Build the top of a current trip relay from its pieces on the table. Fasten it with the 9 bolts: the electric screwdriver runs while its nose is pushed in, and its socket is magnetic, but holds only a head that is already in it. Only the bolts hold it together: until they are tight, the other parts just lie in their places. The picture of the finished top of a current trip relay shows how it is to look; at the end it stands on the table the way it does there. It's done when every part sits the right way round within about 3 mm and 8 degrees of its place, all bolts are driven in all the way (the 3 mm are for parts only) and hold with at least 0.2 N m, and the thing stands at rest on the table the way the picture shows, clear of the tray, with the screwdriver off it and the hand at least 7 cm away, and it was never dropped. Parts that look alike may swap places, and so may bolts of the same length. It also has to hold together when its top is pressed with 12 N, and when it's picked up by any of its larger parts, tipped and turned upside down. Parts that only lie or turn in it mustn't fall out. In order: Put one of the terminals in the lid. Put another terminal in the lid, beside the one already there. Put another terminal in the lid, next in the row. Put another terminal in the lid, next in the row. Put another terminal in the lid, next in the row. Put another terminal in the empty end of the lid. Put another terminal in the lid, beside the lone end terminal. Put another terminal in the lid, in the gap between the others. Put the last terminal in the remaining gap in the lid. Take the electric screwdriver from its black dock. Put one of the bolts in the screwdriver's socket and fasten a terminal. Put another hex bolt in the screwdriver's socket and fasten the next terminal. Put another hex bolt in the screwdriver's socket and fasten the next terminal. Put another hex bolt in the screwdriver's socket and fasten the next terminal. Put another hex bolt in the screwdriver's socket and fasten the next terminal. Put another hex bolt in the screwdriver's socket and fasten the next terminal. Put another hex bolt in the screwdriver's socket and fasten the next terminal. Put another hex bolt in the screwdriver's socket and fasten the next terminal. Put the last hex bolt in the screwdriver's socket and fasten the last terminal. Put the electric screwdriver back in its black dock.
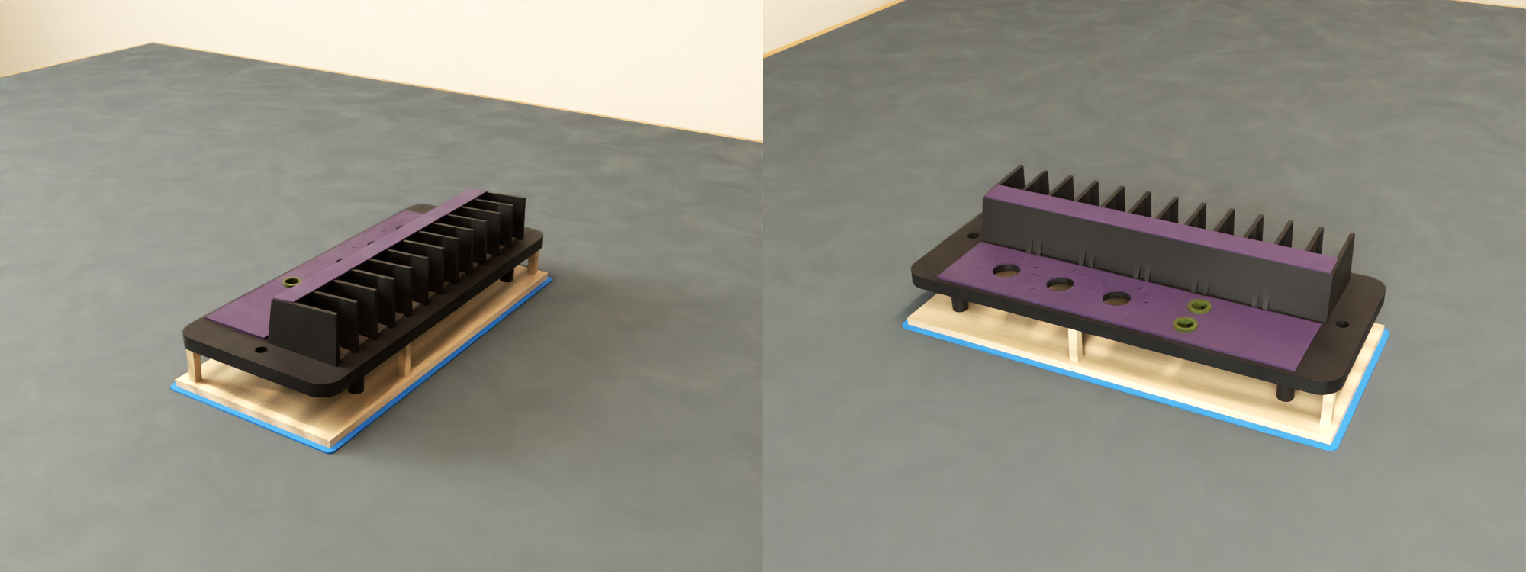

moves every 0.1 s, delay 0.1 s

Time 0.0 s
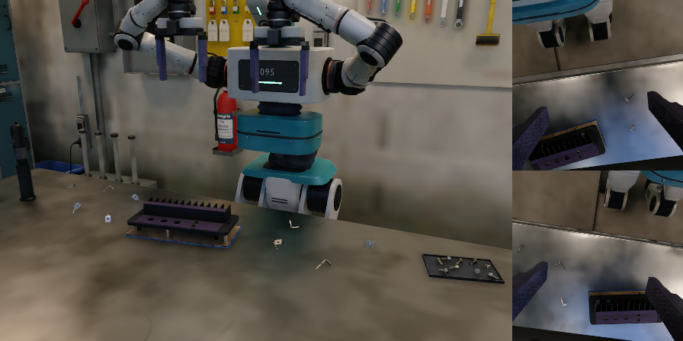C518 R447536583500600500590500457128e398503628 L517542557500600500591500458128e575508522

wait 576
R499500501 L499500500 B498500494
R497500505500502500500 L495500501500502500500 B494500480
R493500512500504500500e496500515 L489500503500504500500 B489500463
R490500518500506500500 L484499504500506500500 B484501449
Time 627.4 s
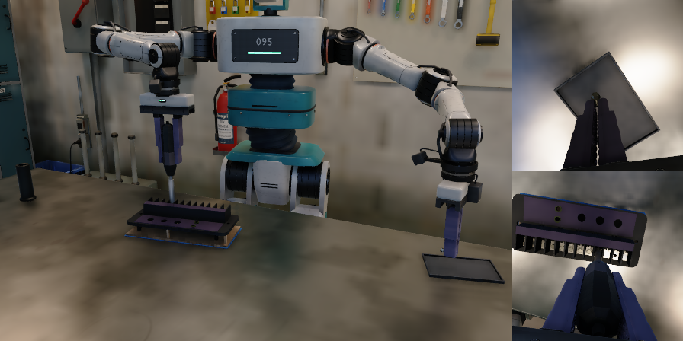C518 R446583527500600499403500525033e394506581 L602617469503600503560496580004e618536538

L453496523508501507500
R500504500 L453497523509500507500
L453497522509500507500
R500503501 L452497522508500507500
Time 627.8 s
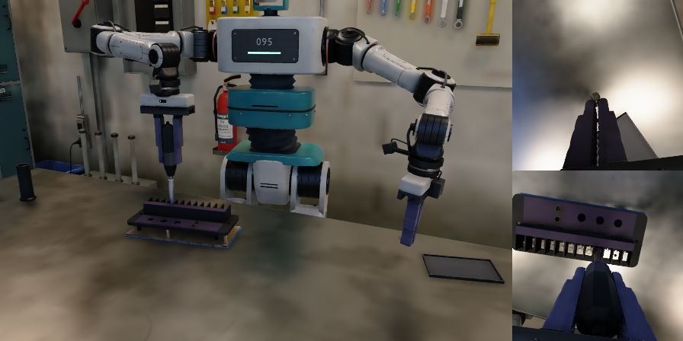C518 R446583527500600499403500525033e394507581 L581615479493598516561492579004e615538537

R500503501 L452496522507500507500
L454495523508501508500
L455495523508501508500
R500503501 L455495523508500507500
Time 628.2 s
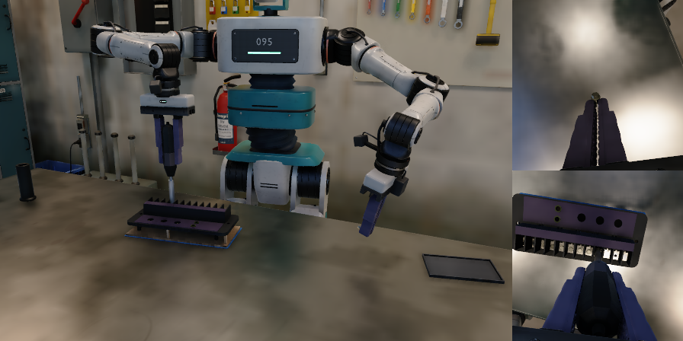C518 R446583527500600499403500525033e394507581 L560613489482595527563490577004e610541535

L455495524508500507500
R500503501 L454495524508500507500
R500503501 L454494523507500507500
L453493523507500507500
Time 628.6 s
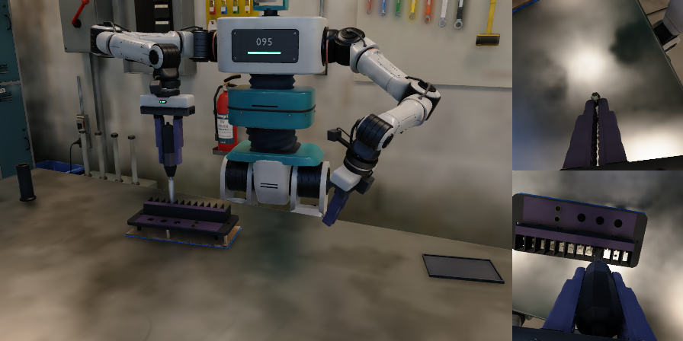C518 R446583527500600499403500525033e394507581 L540611500473588538564487576004e604545533

R500503501 L454493523508500507500
R500504501 L455494522508500507500
L455494520507500508500
L454495520507500508500
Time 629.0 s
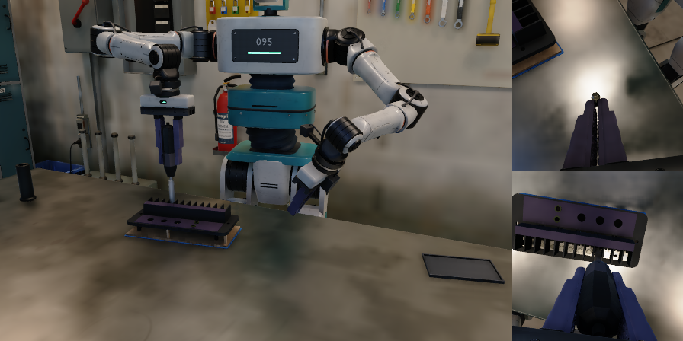C518 R446583527500600499403500525033e394507581 L519608510464580548565485574004e594550532

L454496521507500507500
R499504500 L453495522507500507500
L454494522507500507500
L455493521507500507500
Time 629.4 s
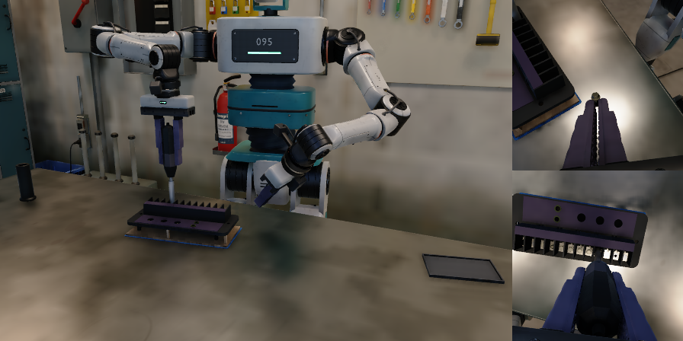C518 R446584527500600499403500525033e394507581 L498605520456570556568485572004e583554532

L455492522507500507500
L456492522507500507500
R500504501 L460494521506500507500
L467495518505500506500
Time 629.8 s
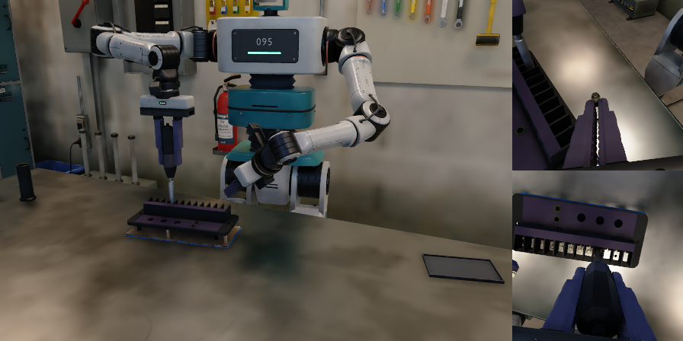C518 R446584527500600499403500525033e394507581 L479602529449558564569484570004e570558534

L477497512504499504500
L486499505503499502500
L494500502501500501500
hold
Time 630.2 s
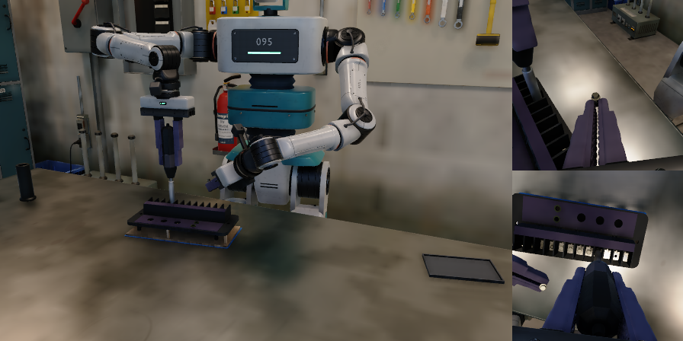C518 R446584527500600499403500525033e394507581 L470601534446552566570484570004e566559535

L500500500
hold
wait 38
R500501501
R500498500
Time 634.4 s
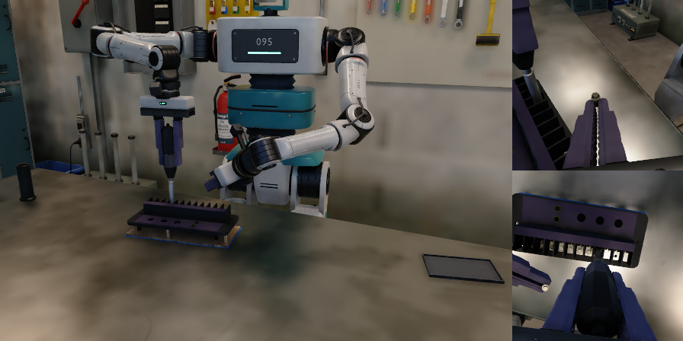C518 R446584527500600499403500525033e394507581 L470601534446552566570484570004e566559535

R499493500
R500487500
R500477501
R502473501
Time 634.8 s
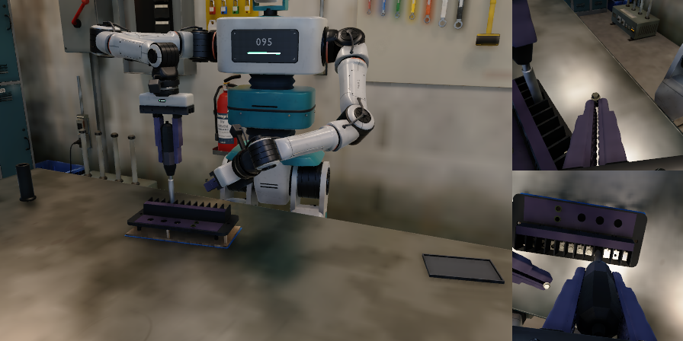C518 R446580527500600500403500526033e394505582 L469601534446552566570484569004e566559535

R505471502500501498500
R508469505500501496500e499486504
R514467509500501493500 L500500500
R520468513500501491500
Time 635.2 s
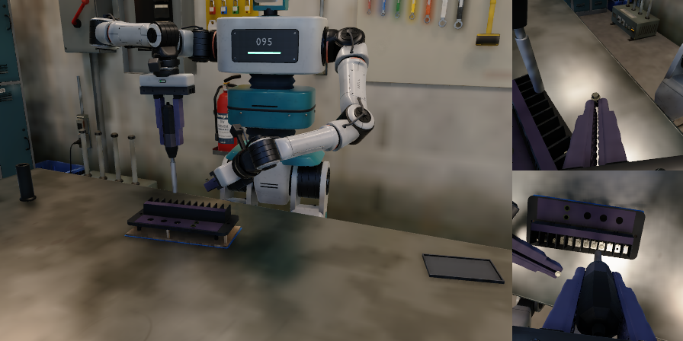C518 R449567529505600499404505527033e393500584 L470601534446552566570484570004e565558535

R522472516500501490500
R521478515500501490500
R517488511500501492500
R511498507500501495500
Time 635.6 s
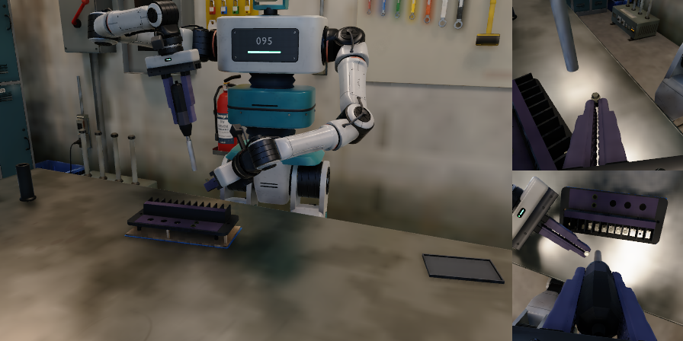C518 R458556536519598499406519528033e391498588 L470601534446552566570484569004e565558535

R506504503
R502505501
R501503500
hold
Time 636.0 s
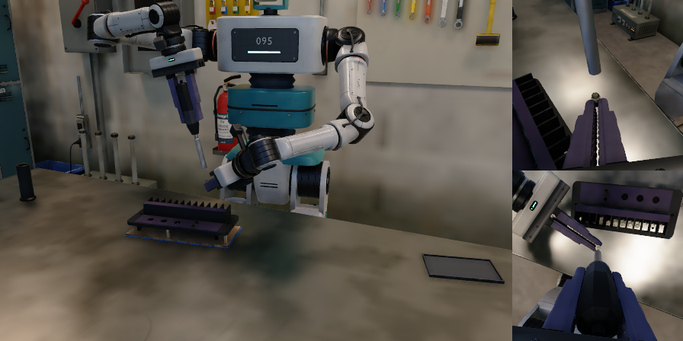C518 R460558537522598499407522529033e390500588 L470601534446552566570484570004e565558535

hold
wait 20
R500500500499500499500
R499503500
R499506500499500499500
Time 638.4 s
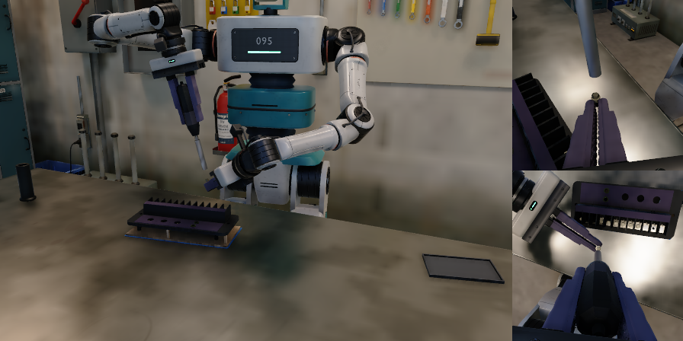C518 R460558537523597498407523529033e390500589 L470601534446552566570484570004e565558535

R499509501498500498500
R499509501
R500508501499500499500
R501506499
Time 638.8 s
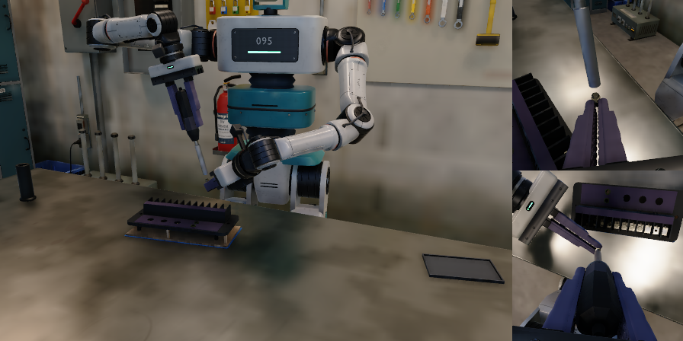C518 R460562537525597496407525528033e388503591 L469601534446552566570484570004e565558535

R501503499 L500499500
R501501500
R501501500
R500501500
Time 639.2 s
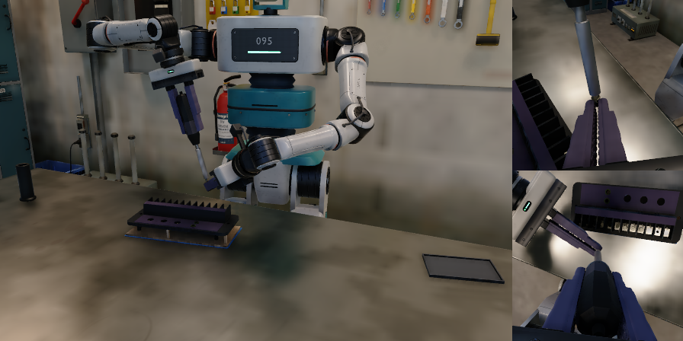C518 R460564537525597496407525528033e388504590 L469601534446552566570484569004e565558535

R500500500
R501500500
hold
R501500501
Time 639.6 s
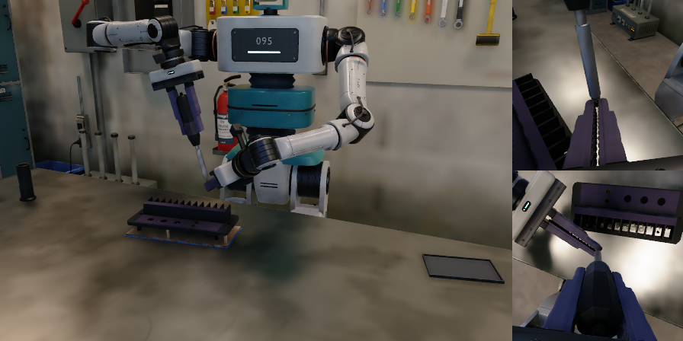C518 R461565537525597496407525528033e388504590 L470601534446552566570484569004e565558535

R500500502
L500499500
R499500500
R499501499
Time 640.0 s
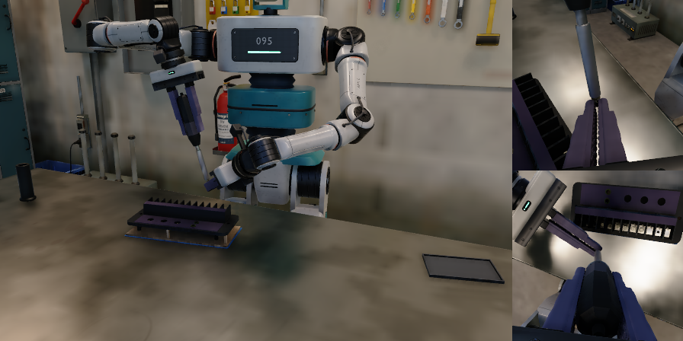C518 R461565537525597495407525528033e388504591 L470601534446552566570484569004e566558535

R500501498
R501500499
R502500501
hold
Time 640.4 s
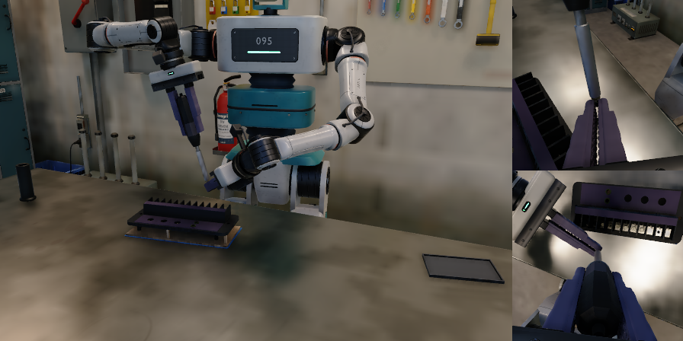C518 R461565536525597496407525528033e388504590 L470601534446552566570484570004e566558535

R500501502
hold
R500502500500500500500
R500502499498492501500
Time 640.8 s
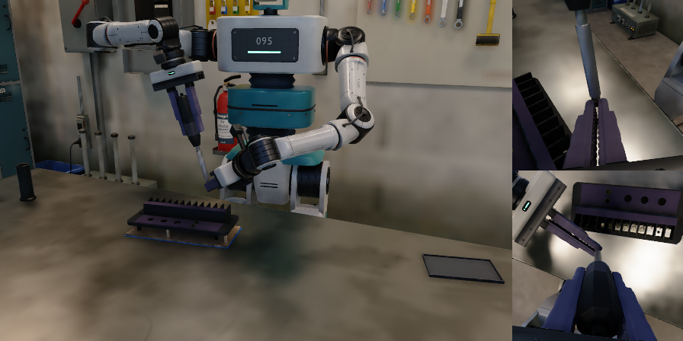C518 R461565537525597495407526528033e388504591 L470601534447553566570484569004e566558535

R500501500494478501500e500500500
R500500500492468501500 Le500503501
R499500500491465502500
R499500500491465502500e500502500
